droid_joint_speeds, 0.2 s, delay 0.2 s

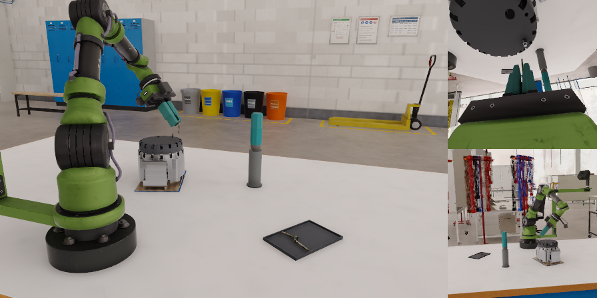R joints -32 32 -17 84 -57 102 92, 421 26 191, -12 -62 -78, 98 -19 0, 8. Camera -504 -452 383, 91 31 -26, 33 -94 1

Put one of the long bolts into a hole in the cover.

[0.02, 0.01, 0.02, 0.02, 0.05, -0.05, 0.03, 1.00]
